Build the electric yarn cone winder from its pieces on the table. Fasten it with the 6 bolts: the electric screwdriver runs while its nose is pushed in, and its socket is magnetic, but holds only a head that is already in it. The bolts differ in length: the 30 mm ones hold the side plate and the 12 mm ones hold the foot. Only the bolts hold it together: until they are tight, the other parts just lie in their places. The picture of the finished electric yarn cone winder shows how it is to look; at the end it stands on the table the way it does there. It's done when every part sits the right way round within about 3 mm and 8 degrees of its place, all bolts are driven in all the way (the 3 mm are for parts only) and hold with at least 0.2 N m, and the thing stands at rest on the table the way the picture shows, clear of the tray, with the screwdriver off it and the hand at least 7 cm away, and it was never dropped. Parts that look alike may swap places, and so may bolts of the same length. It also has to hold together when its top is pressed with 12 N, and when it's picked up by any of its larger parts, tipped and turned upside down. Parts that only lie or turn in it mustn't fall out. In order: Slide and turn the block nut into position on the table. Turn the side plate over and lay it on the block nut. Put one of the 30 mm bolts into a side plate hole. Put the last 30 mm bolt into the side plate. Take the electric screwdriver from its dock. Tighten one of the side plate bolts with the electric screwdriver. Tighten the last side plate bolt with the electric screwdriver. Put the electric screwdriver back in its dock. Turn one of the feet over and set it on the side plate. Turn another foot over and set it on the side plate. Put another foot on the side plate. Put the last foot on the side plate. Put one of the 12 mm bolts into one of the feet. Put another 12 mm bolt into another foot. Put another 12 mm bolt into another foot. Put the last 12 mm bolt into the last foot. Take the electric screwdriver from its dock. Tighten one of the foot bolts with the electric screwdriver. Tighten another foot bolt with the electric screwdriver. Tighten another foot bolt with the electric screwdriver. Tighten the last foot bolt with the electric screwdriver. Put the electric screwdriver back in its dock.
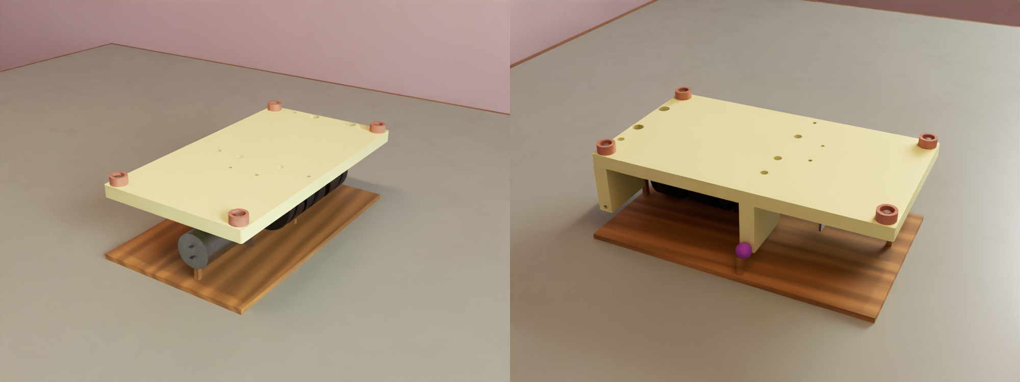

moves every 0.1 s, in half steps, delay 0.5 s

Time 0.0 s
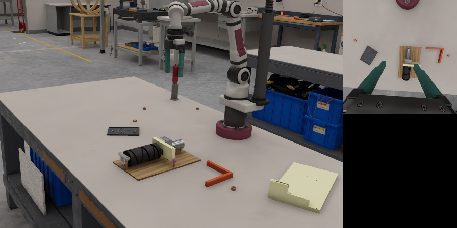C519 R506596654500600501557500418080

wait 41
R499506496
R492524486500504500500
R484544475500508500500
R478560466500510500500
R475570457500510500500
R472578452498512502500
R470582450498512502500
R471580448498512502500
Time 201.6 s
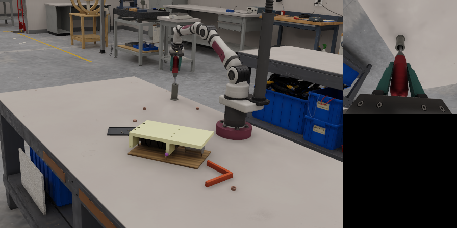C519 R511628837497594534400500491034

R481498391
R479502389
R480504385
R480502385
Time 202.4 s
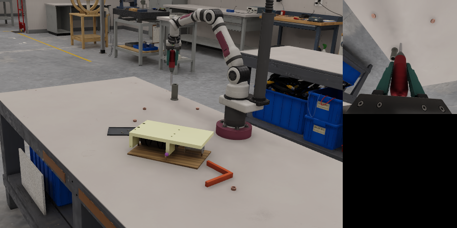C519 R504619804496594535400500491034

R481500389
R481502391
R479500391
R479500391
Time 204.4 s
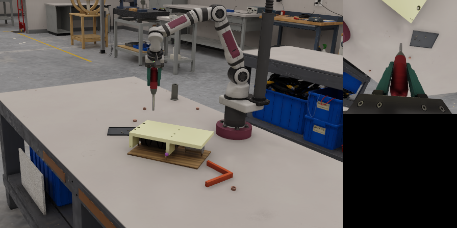C519 R483619691497594535400500491034

R493498462
hold
hold
hold
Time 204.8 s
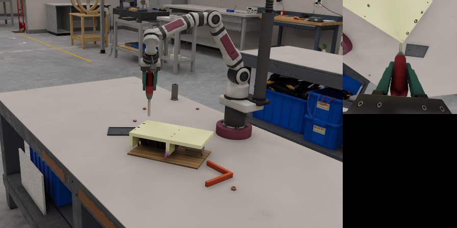C519 R479619669497594535400500491034

hold
hold
hold
hold
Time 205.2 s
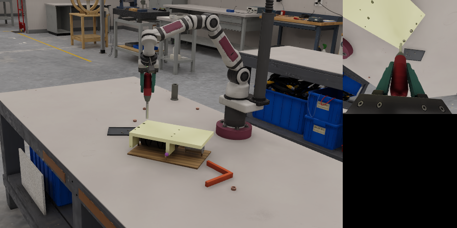C519 R479619666497594534400500491034

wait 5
R500500500
R494504497
R489508494
R485510491
R486512489
R489514492
R495512495
R498506498
hold
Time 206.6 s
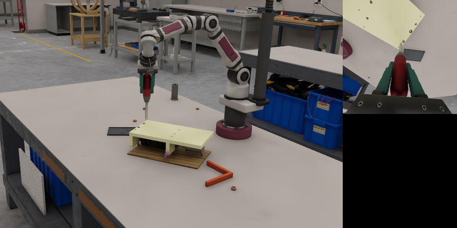C519 R477620665497594534400500491034

hold
hold
hold
R500500500
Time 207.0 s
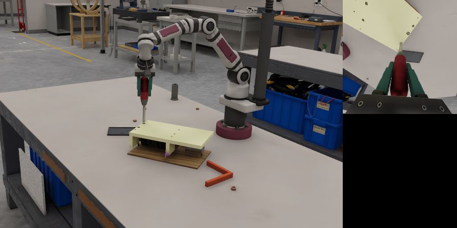C519 R475623664497594534400500491034

R500504500
R500506500
R500506498
R500504498
R500506500
R500506500
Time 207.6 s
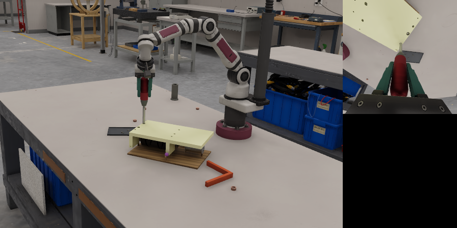C519 R475624664497594534400500491034

R500506500
R500506500
R500508500
hold
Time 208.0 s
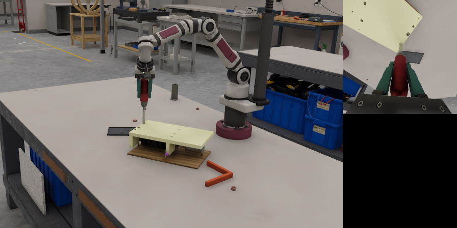C519 R475625664497594534400500491034

R500506500
R500508500
hold
hold
